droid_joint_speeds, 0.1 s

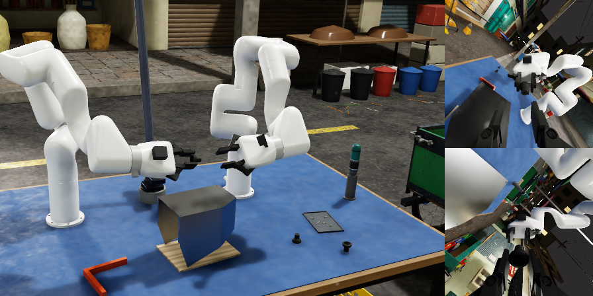R joints 61 -18 -46 144 87 65 -85, 404 -32 311, 0 99 -12, -69 9 72, 29. L joints 35 -12 -34 145 84 81 -89, 415 91 305, 1 -100 -7, -69 -6 72, 37. Camera 1766 -600 882, -84 42 -34, 43 90 5

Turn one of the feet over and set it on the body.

[-0.09, -0.36, 0.33, 0.02, -0.83, -0.63, 0.90, 0.99, -0.16, -0.07, 0.03, -0.11, -0.67, -0.33, 0.49, 0.57]
